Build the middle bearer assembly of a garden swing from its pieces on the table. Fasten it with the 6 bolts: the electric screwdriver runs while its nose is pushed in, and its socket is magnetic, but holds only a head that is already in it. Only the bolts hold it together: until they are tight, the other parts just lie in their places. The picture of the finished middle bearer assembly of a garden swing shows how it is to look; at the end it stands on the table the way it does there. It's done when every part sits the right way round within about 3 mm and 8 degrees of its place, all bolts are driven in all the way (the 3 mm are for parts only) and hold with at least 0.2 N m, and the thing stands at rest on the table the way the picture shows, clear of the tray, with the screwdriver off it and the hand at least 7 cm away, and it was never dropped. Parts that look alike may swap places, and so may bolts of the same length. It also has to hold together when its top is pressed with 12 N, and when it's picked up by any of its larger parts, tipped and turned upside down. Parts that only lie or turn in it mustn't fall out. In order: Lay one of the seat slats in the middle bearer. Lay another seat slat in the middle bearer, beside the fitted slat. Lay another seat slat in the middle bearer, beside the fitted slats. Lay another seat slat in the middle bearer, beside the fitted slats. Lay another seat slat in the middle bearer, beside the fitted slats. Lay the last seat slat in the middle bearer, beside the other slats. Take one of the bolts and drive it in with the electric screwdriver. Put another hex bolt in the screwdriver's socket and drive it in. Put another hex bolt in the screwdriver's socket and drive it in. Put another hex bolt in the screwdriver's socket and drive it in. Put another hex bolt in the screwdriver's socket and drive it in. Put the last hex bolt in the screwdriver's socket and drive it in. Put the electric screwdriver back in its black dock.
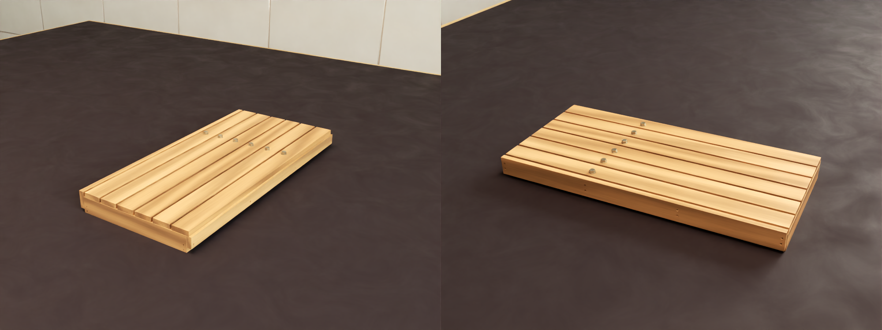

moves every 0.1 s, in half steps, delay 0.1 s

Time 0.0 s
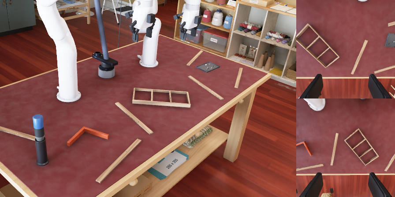C530 R505630622500600500566500575089e400582626 L569645682500600500565500576089e517583776

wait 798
R497504492500504500500
R489508482500510500460
R479518461500520500460
R472526444500530500460
R461536427500538500460
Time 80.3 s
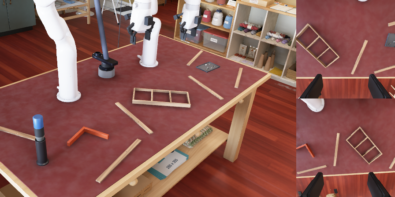C530 R503632617500600500573500569083e398583626 L569646682500600500565500576089e517583776

R454542421500542500460
R449548411500546500465
R448548409500548500500
R447546412500550500500
R443546414500550500500
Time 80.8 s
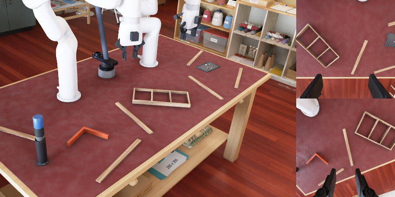C530 R492642598500600501592500540041e390585626 L569646682500600500565500576089e517583776

R440548419500550500500
R436548422498552498500
R433548426498552500500
R431550430498552500500
R431546437500552500500
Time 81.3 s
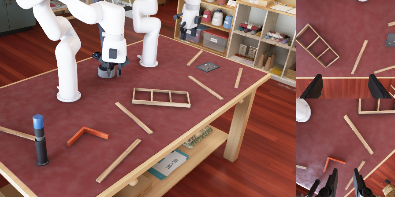C530 R475656575500600501600500490034e385586630 L569646682500600500565500576089e517583776

R427548439500552500500
R421546442498552500500
R414546446498554500500
R408546449498554500500
R409548451500552500500e496502515
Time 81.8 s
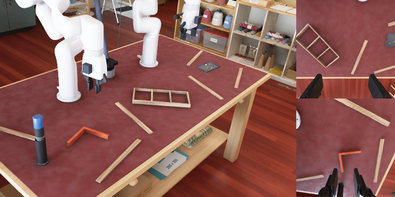C530 R455668559500600501584500446034e383587636 L569646682500600500565500576089e517583776

R411550454500552500500
R412550460498554500500
R415550468498552500500
R412550468498552500500
R408548471498550500500
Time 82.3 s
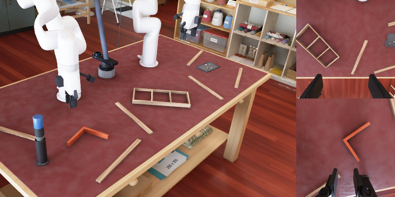C530 R432681549501600501550501413034e385586639 L569646682500600500565500576089e517583776

R407548477500548500500
R402552482500550500500
R407550489498548500500
R402552496498548502500
R404546498498546500500
